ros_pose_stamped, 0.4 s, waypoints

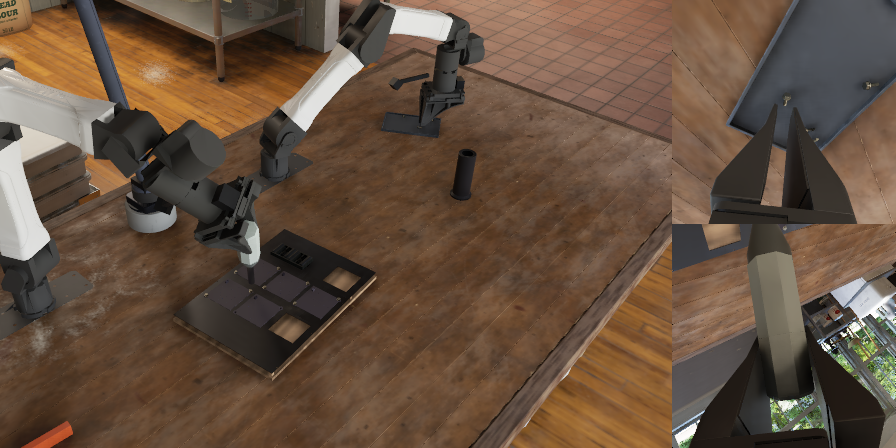R 394 -87 209, 47 59 -65, -40 80 44, 34. L 183 712 27, 1 0 -100, -77 64 -1, 13. Camera 1034 -653 883, -51 62 -60, 75 66 4
right_pose: {position: {x: 0.3939, y: -0.0867, z: 0.2094}, orientation: {x: -0.124, y: 0.901, z: 0.288, w: 0.300}}
right_gripper: {position: 0.0338}
left_pose: {position: {x: 0.1825, y: 0.7118, z: 0.0269}, orientation: {x: -0.425, y: 0.905, z: -0.002, w: 0.002}}
left_gripper: {position: 0.0125}

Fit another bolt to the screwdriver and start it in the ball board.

right_pose: {position: {x: 0.3939, y: -0.0867, z: 0.2094}, orientation: {x: -0.123, y: 0.901, z: 0.288, w: 0.300}}
right_gripper: {position: 0.0239}
left_pose: {position: {x: 0.1835, y: 0.7130, z: 0.0273}, orientation: {x: -0.438, y: 0.899, z: -0.003, w: 0.001}}
